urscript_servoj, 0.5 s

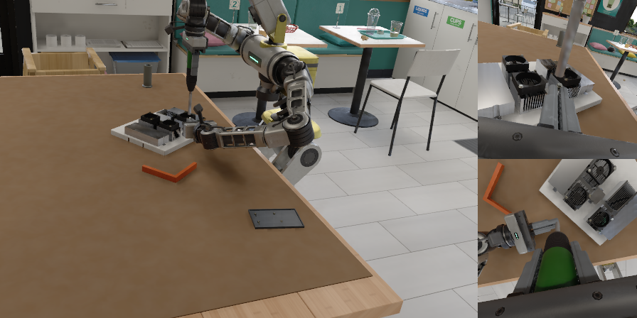R joints 116 -4 -83 71 -67 102 -101, 386 90 299, 1 0 -100, 0 -100 0, 37. L joints 57 65 -83 107 -14 45 -106, 381 99 110, 0 -99 -14, -100 0 0, 2. Torso joints 314. Base. Camera 946 1704 818, -39 -81 -44, -92 38 11
servoj([2.0254, -0.0670, -1.4566, 1.2456, -1.1640, 1.7775, -1.7553]) # right
rq_move(169) # right
servoj([1.0023, 1.1304, -1.4507, 1.8682, -0.2525, 0.7915, -1.8556]) # left
rq_move(250) # left
set_torso([0.314])
set_base([0.000, 0.000, 0.0000])

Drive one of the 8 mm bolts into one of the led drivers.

servoj([2.0000, -0.0505, -1.4689, 1.3061, -1.1772, 1.7454, -1.7234]) # right
rq_move(255) # right
servoj([1.0040, 1.1317, -1.4502, 1.8701, -0.2529, 0.7911, -1.8533]) # left
rq_move(244) # left
